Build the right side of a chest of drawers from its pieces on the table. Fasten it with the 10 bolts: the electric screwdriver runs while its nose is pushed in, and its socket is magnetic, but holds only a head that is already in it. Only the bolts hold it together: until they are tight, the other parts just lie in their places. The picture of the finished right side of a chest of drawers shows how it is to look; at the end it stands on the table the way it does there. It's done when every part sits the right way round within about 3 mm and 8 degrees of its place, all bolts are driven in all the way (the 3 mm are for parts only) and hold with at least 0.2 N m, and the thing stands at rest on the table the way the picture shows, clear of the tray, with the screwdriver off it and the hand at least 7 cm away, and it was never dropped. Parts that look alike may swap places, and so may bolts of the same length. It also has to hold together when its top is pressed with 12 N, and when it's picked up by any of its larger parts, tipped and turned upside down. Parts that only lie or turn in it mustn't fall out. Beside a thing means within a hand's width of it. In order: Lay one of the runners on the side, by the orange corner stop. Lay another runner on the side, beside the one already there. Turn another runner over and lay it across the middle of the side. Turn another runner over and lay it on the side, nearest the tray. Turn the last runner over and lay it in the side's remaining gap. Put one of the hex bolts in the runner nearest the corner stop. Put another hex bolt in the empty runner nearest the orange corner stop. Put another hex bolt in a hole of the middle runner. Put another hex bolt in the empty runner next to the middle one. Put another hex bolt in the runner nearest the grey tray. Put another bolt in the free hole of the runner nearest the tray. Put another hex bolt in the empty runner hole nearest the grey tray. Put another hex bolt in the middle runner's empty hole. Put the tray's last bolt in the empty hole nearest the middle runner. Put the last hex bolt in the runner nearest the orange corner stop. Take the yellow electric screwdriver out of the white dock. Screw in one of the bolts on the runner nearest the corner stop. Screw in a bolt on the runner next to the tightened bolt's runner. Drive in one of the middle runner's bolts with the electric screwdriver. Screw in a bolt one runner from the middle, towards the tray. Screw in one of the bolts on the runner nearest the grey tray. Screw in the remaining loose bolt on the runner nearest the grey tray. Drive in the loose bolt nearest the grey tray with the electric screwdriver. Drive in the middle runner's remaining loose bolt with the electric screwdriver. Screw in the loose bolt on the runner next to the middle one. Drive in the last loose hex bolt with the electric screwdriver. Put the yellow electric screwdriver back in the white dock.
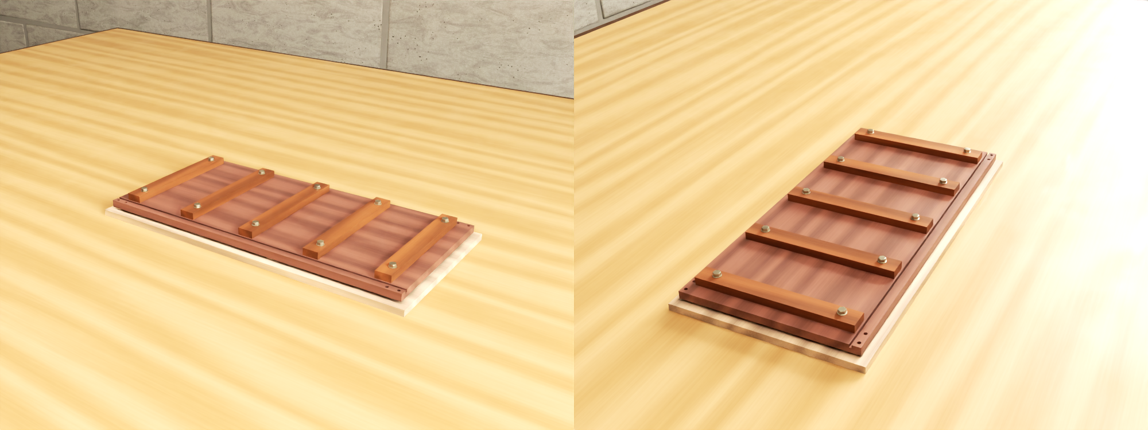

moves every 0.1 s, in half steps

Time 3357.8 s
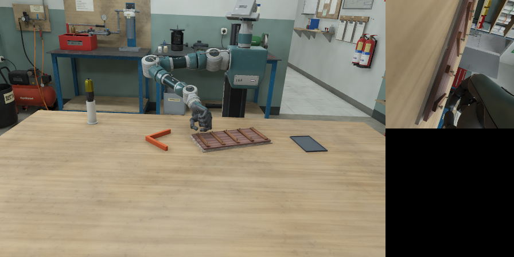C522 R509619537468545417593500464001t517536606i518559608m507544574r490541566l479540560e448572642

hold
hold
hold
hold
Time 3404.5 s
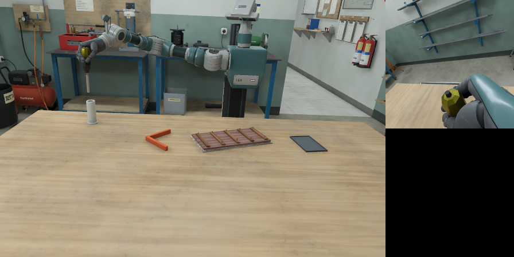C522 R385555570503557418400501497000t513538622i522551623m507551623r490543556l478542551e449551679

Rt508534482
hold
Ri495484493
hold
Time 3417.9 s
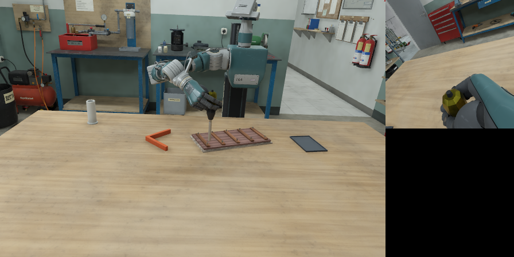C522 R525581512585552504499509400000t515539621i523549623m505550623r490544555l478542551e460575612

hold
Ri495481491
Ri496481490
hold
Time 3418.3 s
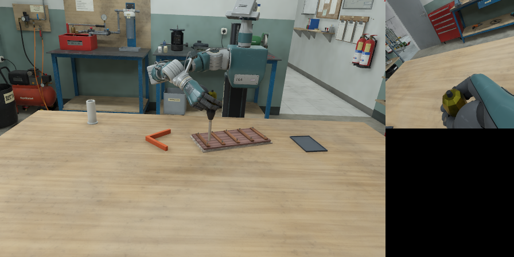C522 R525581512585552504499509400000t515539621i523550623m505550623r490544555l478542551e460575612

Rt503531484i495483491
hold
hold
hold
Ri495484492
hold
hold
hold
hold
hold
hold
hold
hold
hold
hold
Rt502531484
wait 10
R502496502498500500500
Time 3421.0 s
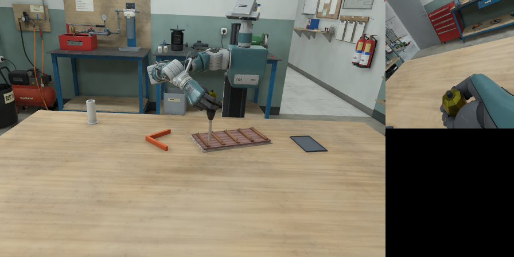C522 R525581512585552504499509400000t514539621i524549623m505550623r490544555l478542551e460575612

R502496504
R502496504496498498500
R502496504
R502496504496500498500
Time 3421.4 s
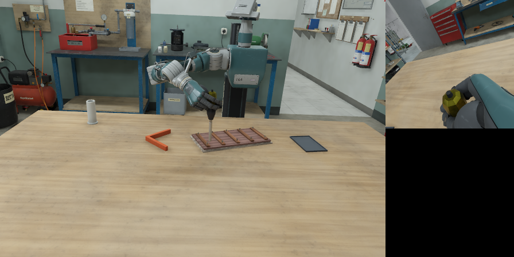C522 R526581513586551504500507400000t514539621i524549623m505550623r490544555l478542551e460575612

R502494504496500496500
R502494504496500496500
R502494502496500498500
R502496504496500498500
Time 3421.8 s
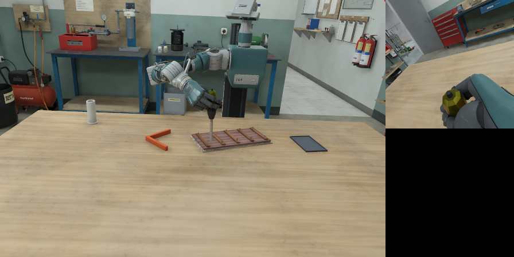C522 R526580513587549502500504400000t514539621i524549623m505550623r490544555l478542551e460576613

R502496504
R502496504498500498500
hold
hold
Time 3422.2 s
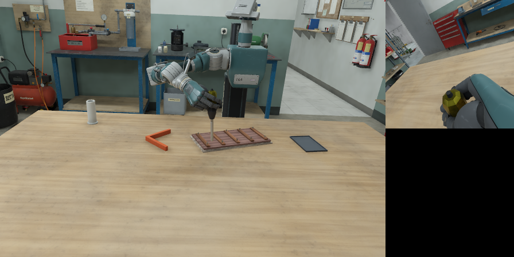C522 R526580513588548502500503400000t514539621i524549623m505550623r490544555l478542551e459577614

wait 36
Ri495483491
hold
hold
Ri496482490
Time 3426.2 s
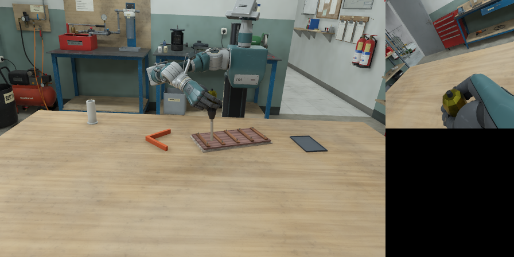C522 R526580513588548502500503400000t514539621i523550623m505550623r490544555l478542551e459577614

Ri496481490
hold
Ri496482491
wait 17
Rt502531485
hold
hold
Rt502531484
hold
hold
hold
hold
hold
hold
hold
hold
hold
hold
hold
Rt501531485
R500498504
R500500504500500502500
R498500506500500504500t502531484
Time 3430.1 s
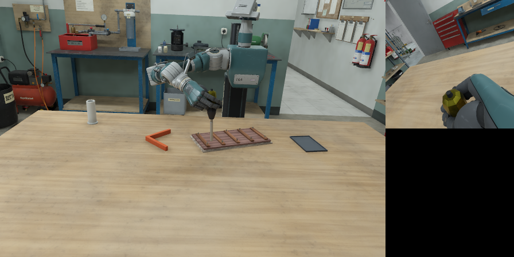C522 R526580513587548502500503400000t514539622i523549623m505550623r490544555l478542551e459577614

R499500508
R499500508500500506500
R499504508500500506500
R499504508500500506500
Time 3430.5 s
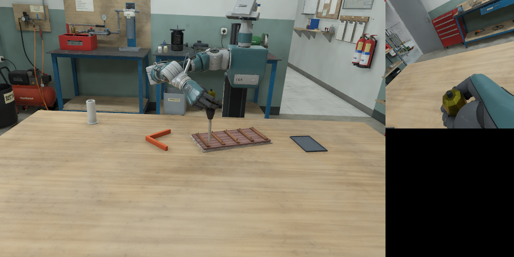C522 R525581514586551502500503400000t514539621i523549623m505550623r490544555l478542551e459576615

R499506508500500506500
R501502508
R501502508500500504500
hold
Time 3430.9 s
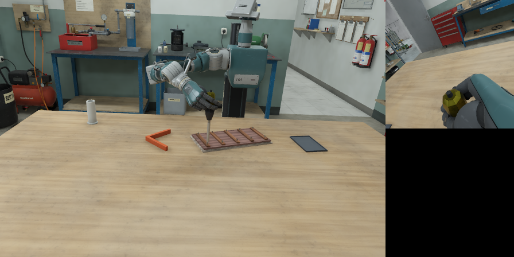C522 R524582515585553502500503400000t514539621i523549623m505550623r490544555l478542551e458576616

R500500504
R500498504500500502500
hold
Rt501531484
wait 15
R502498502
hold
R504500502
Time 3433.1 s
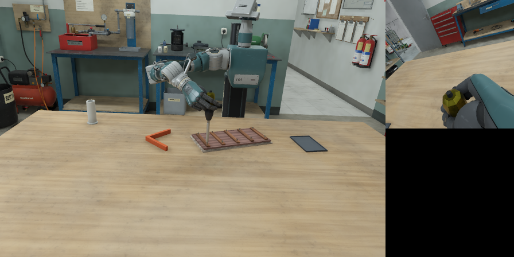C522 R524583516584554502500504400000t514539621i523549623m505550623r490544555l478542551e458576616

hold
R502500502
R502500502
R502500502
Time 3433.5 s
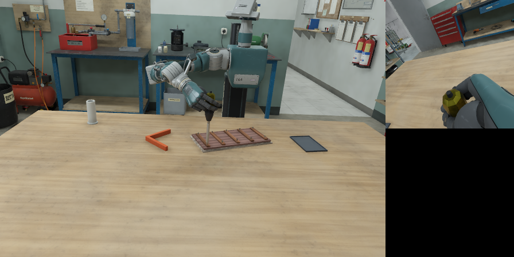C522 R524583516584554502500504400000t514539621i523549623m505550623r490544555l478542551e458576616

R502500502
R502500502
R502500502
R502500502
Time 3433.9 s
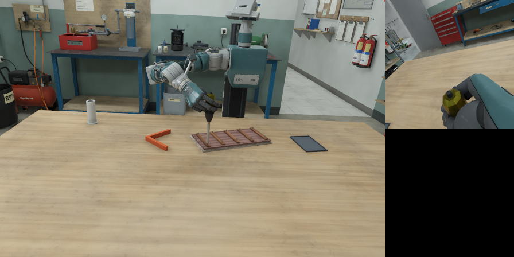C522 R524584516584554502500504400000t514539621i523549623m505550623r490544555l478542551e458576616

hold
hold
hold
hold
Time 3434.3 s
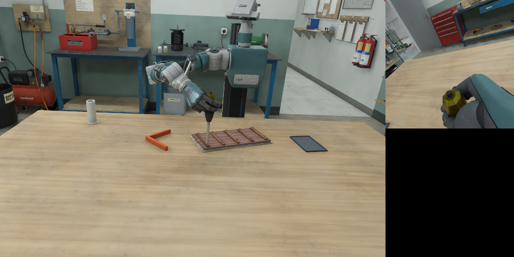C522 R524584516584554502500504400000t514539621i523549623m505550623r490544555l478542551e458576616

hold
hold
hold
hold
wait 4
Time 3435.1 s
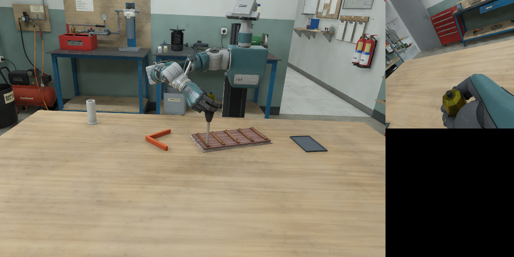C522 R524584516584554502500504400000t514539621i523549623m505550623r490544555l478542551e458576616

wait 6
R500500502
hold
R500502502
hold
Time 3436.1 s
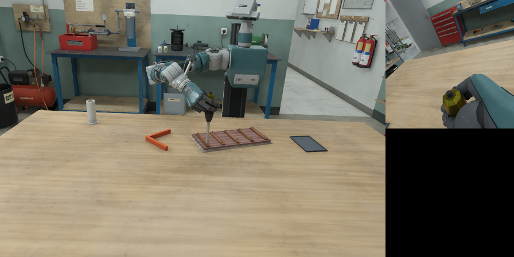C522 R524584516584554502500503400000t514539621i523549623m505550623r490544555l478542551e458576616

R502504504
hold
R502506502
hold
hold
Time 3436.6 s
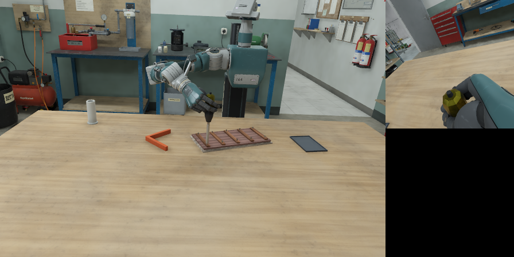C522 R524584516584554502500503400000t514539621i523549623m505550623r490544555l478542551e458576616

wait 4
R502504504
hold
R502506504
hold
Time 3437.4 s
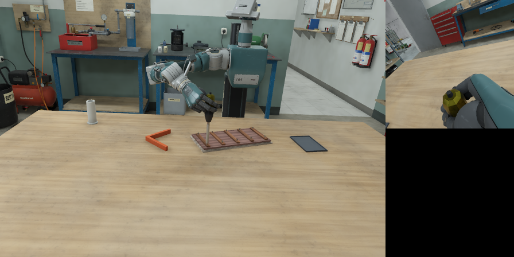C522 R524585516584554502500503400000t514539621i523549623m505550623r490544555l478542551e458576616

hold
hold
R504506502
hold
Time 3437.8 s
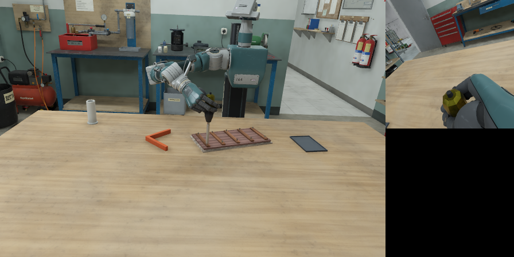C522 R524585516584554502500503400000t514539621i523549623m505550623r490544555l478542551e458576616

R502508502
R502508502
hold
hold
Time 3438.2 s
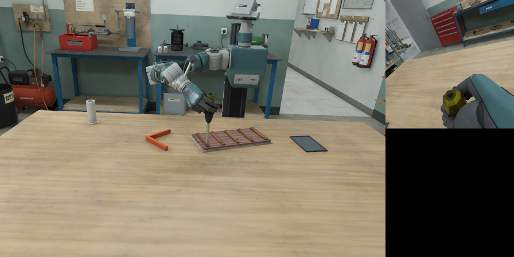C522 R524585516584554502500503400000t514539621i523549623m505550623r490544555l478542551e458576616

hold
hold
R502508502
hold
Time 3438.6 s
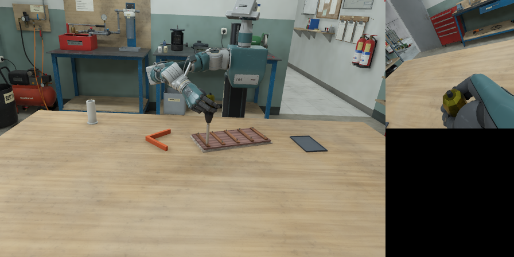C522 R524585516584554502500503400000t514539621i523549623m505550623r490544555l478542551e458577616

hold
hold
hold
hold
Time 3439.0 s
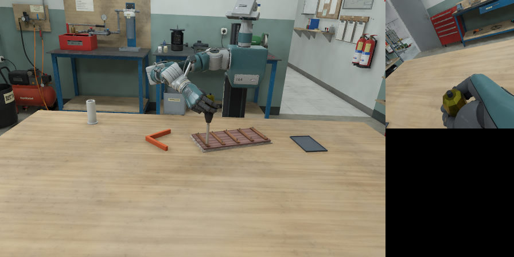C522 R524585516584554502500503400000t514539621i523549623m505550623r490544555l478542551e458577616

hold
hold
R504508502
Ri496483491
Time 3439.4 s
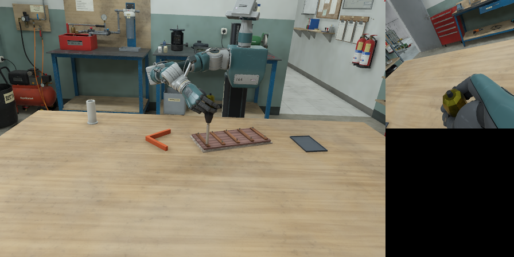C522 R524585516584554502500503400000t514539621i523549623m505550623r490544555l478542551e458577616

hold
hold
Ri496482491
hold
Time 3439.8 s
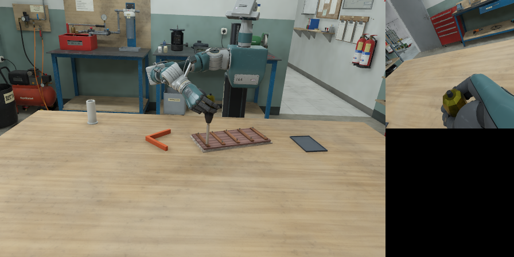C522 R524585515584554502500503400000t514539621i522549623m505550623r490544555l478542551e458577616

hold
R502508502
hold
hold
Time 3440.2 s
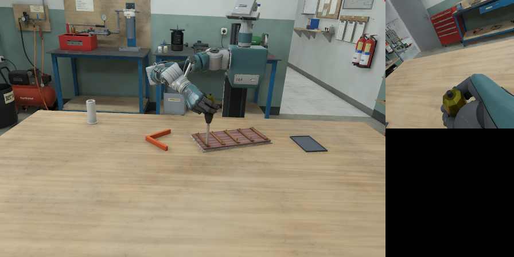C522 R524586515584554502500503400000t514539621i523550623m505550623r490544555l478542551e458577616

hold
R502508502
Rt500531485
hold
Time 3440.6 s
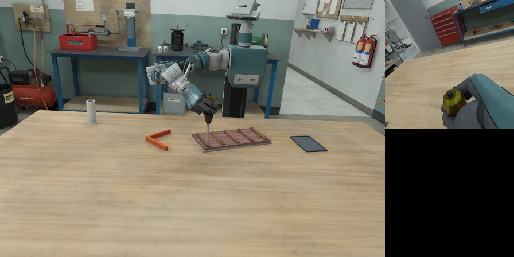C522 R524586515584554502500503400000t514539621i523550623m505550623r490544555l478542551e458577616

hold
Rt500531484
hold
hold
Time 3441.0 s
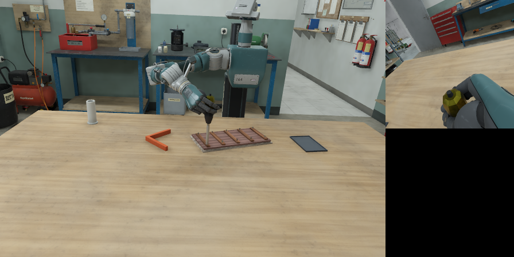C522 R524586515584554502500503400000t514539621i523550623m505550623r490544555l478542551e458577616

hold
hold
hold
hold
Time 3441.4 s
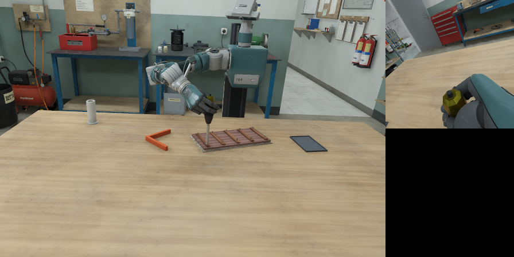C522 R524586515584554502500503400000t514539621i523549623m505550623r490544555l478542551e458577616

R504506504i496483491m500491495
hold
hold
R502508502
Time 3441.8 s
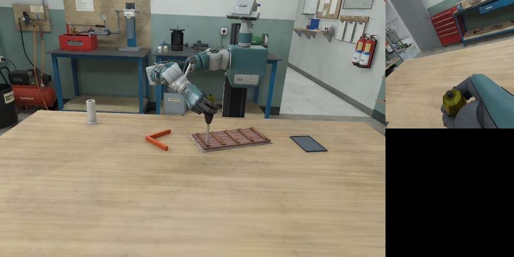C522 R524586516584554502500503400000t514539621i523549623m505550623r490544555l478542551e458577616

hold
hold
hold
hold
hold
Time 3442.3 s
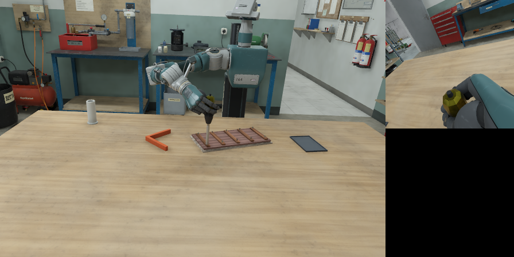C522 R524586516584554502500503400000t514539621i522549623m505550623r490544555l478542551e458577616

hold
hold
hold
hold
